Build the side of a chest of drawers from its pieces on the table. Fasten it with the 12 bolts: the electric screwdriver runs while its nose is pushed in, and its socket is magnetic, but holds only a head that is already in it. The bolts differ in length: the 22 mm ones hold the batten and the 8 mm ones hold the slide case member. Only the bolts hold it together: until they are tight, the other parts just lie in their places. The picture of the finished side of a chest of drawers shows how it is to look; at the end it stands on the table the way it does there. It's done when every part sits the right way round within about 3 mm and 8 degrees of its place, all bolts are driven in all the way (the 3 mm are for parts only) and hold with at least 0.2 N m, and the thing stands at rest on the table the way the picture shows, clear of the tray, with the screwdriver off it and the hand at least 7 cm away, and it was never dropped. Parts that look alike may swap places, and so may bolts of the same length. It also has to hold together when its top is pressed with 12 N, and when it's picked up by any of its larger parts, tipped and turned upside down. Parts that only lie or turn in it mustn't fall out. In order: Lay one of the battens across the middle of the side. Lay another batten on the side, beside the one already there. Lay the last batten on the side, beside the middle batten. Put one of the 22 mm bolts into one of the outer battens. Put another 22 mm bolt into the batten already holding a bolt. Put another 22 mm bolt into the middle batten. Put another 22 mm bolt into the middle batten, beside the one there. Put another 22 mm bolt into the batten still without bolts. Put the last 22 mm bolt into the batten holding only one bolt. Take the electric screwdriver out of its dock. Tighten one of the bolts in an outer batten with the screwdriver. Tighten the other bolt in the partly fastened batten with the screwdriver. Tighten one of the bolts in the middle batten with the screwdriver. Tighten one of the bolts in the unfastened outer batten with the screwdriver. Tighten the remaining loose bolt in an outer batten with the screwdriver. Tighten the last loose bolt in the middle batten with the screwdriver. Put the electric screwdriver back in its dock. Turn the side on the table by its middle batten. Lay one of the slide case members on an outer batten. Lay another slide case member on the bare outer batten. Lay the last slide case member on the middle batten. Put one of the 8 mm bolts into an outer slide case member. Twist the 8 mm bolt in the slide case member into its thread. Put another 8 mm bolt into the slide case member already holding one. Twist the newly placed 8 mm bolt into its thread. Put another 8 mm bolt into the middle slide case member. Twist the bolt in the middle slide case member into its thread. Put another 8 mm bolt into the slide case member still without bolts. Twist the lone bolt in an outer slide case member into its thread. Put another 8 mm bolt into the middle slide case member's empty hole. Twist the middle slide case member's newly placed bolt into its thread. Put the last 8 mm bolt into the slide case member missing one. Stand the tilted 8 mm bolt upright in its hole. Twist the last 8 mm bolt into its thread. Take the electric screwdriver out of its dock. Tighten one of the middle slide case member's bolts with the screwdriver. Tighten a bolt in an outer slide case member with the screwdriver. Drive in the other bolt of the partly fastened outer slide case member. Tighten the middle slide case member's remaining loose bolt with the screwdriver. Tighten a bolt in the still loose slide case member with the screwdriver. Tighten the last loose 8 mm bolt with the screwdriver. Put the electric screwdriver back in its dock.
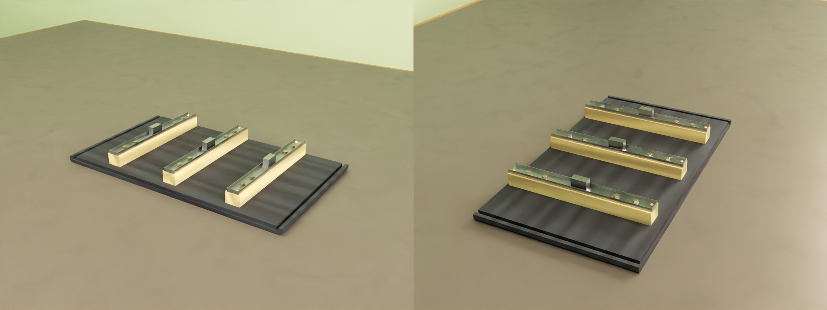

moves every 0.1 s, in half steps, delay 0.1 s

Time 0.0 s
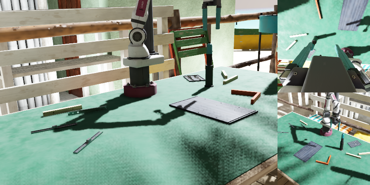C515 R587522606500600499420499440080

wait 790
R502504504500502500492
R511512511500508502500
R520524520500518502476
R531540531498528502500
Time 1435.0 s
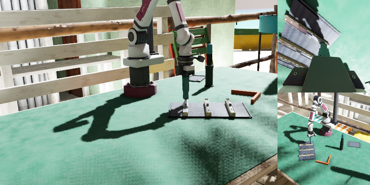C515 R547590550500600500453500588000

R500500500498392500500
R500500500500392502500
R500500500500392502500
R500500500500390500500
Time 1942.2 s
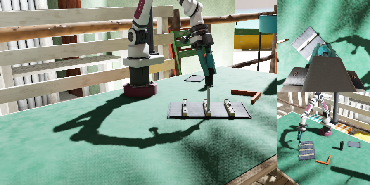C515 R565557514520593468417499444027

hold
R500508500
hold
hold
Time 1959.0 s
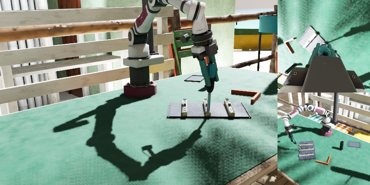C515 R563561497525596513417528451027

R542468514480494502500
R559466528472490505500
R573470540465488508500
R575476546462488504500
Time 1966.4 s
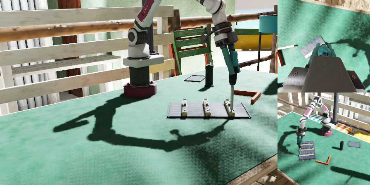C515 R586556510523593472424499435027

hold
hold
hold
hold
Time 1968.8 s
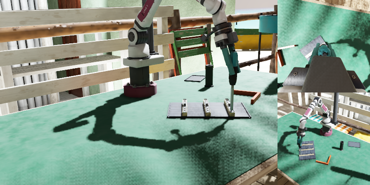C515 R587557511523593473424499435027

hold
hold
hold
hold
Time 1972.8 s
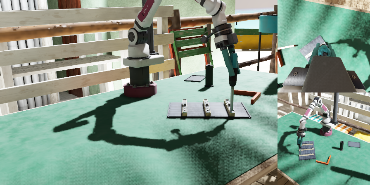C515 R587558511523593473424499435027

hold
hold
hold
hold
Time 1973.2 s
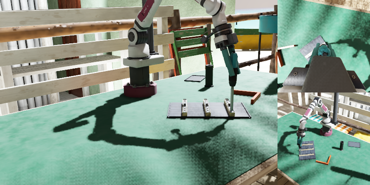C515 R587558511523593473424499435027

hold
hold
hold
hold
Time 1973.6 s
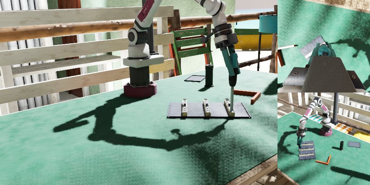C515 R587558511523593473424499435027

hold
hold
hold
hold
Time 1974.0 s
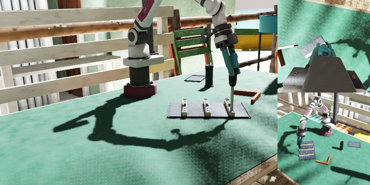C515 R587558511523593473424499435027

hold
hold
R502506502
R505500506496500502500
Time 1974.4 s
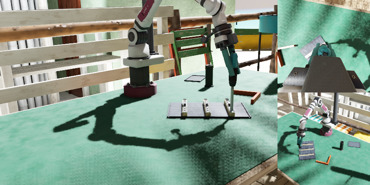C515 R587558511523593473424499435027

R507498511490500505500
R510502521487500507500
R513504527483498510500
R518506532479498512500
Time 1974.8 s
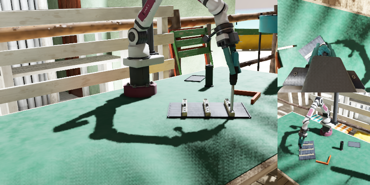C515 R588557514518592464424490436027

R520510534479500512500
R520512536479498512500
R520512536481498510500
R520512534485498508500
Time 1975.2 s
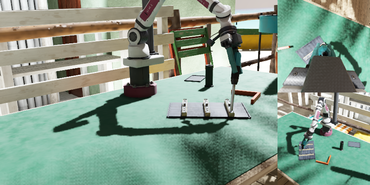C515 R592558520508584446427468440027

R517512528489498507500
R512510519492498505500
R507506511496498500500
hold
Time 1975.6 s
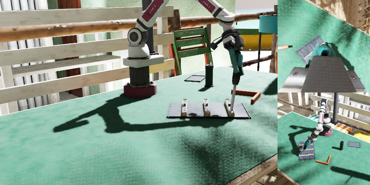C515 R595560525503577437429457444027

hold
hold
hold
hold
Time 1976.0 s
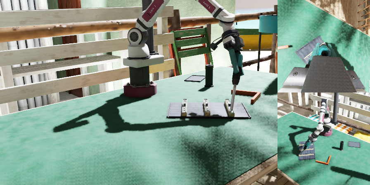C515 R595560525503577436430456444027

R504502502
hold
hold
hold
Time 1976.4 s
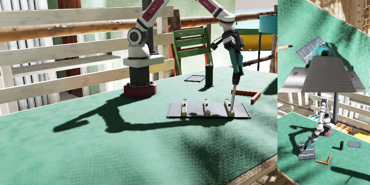C515 R595560525502577436430456444027

hold
hold
hold
hold
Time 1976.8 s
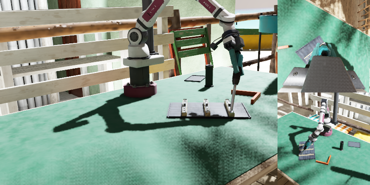C515 R595560525502577436430456444027

hold
hold
hold
hold
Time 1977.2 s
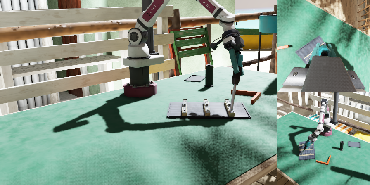C515 R595560525502577436430456444027

hold
hold
hold
hold
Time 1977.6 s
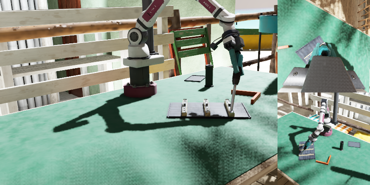C515 R595560525502577436430456444027

hold
hold
hold
hold
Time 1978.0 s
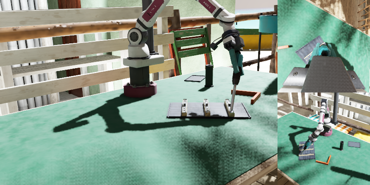C515 R595560525502577436430456444027

hold
hold
hold
hold
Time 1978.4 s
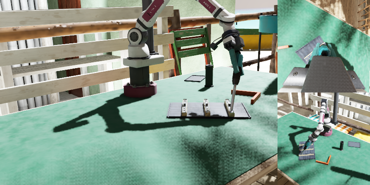C515 R595560525502577436430456444027

hold
hold
hold
hold
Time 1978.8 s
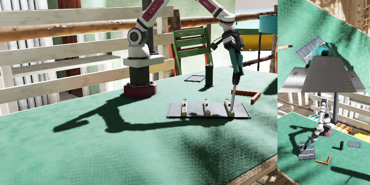C515 R595560525503577436430456444027

hold
hold
hold
hold
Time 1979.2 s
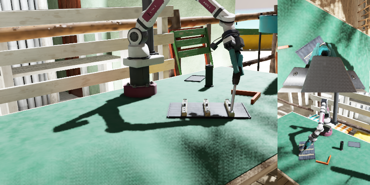C515 R595560525503577436430456444027

hold
hold
hold
hold
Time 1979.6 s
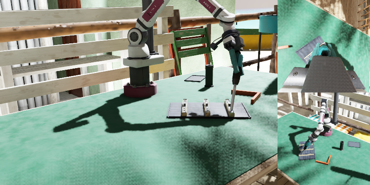C515 R595560525503577436430456444027

hold
hold
hold
hold
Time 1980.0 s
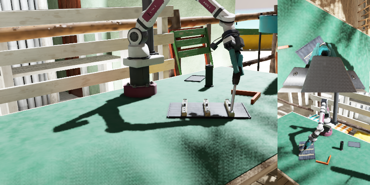C515 R595560525503577437430456444027

hold
hold
hold
hold
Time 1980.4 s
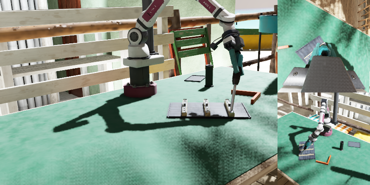C515 R595560525503577437430456444027

hold
hold
hold
hold
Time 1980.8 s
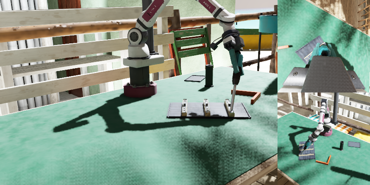C515 R595560525503577437430456444027

hold
hold
hold
hold
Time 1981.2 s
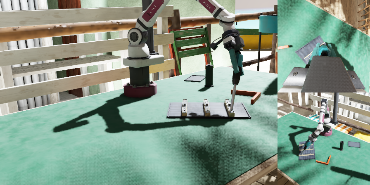C515 R595560525503577437430456444027

hold
hold
hold
hold
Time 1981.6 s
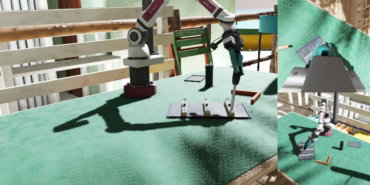C515 R595560525503577437430456444027

hold
hold
hold
hold
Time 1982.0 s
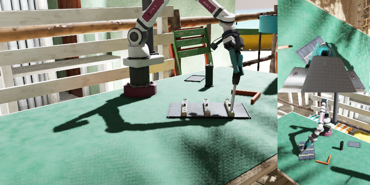C515 R595560525503577437430456444027

hold
hold
hold
hold
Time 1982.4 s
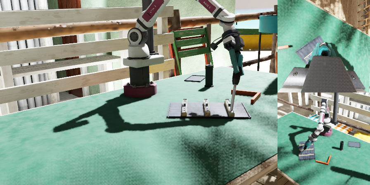C515 R595560525503577437430456444027

hold
hold
hold
hold
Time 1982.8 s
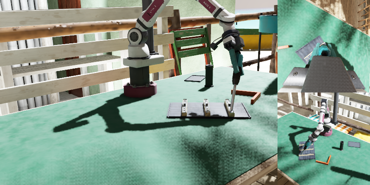C515 R595560525503577437430456444027

hold
hold
hold
hold
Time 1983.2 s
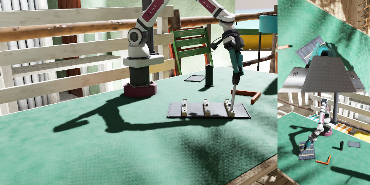C515 R595560525503577437430456444027

hold
hold
hold
hold
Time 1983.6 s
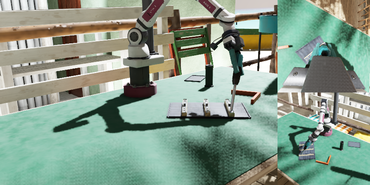C515 R595560525503577437430456444027

hold
hold
hold
hold
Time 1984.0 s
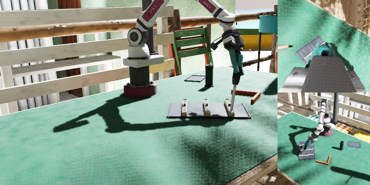C515 R595560525503577437430456444027

hold
hold
hold
hold
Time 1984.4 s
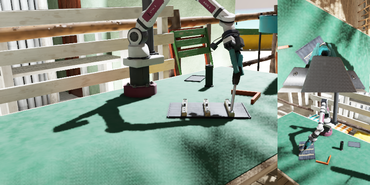C515 R595560525503577437430456444027

hold
hold
hold
hold
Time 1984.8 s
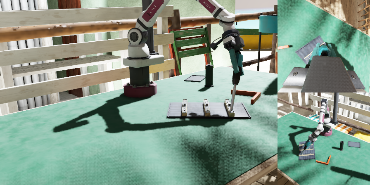C515 R595560525503577437430456444027

hold
hold
hold
hold
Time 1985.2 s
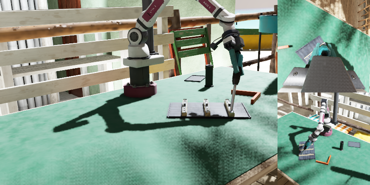C515 R595560525503577437430456444027

R502496502
R505486508506498495500
R503474514511496493500
R503466524523492489500
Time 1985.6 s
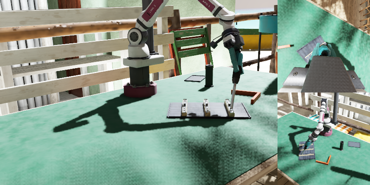C515 R595558526504579439429459442027

R496468535533486488500
R492470541538482484500
R490478541536482482500
R490488537530482483500
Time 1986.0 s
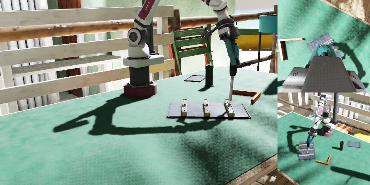C515 R594552534518590461433482428027

R491498529523486486500
R494508519513492491500
R497510508506496495500
hold
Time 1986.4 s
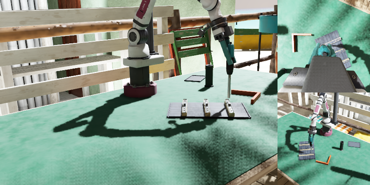C515 R593553540529592476439499421027

hold
hold
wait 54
R498502502
R496506504
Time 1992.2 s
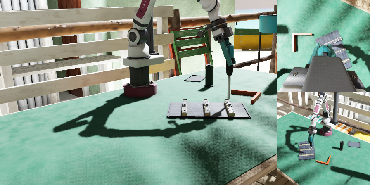C515 R593553540530592476439499421027

R496510504
R496508502502500500500
R498508502
R500508500
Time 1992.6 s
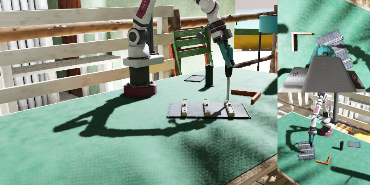C515 R592555540530593477439500421027

R500508500
hold
hold
R500506502
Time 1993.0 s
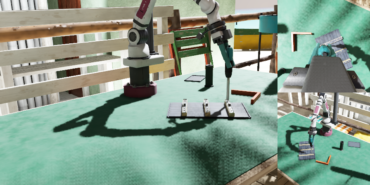C515 R592556540530593477439499421027

hold
hold
hold
hold
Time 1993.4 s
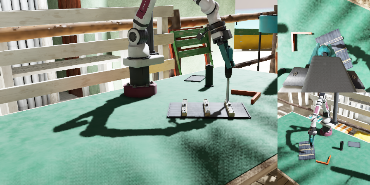C515 R592556541530593477439500421027

hold
hold
hold
hold
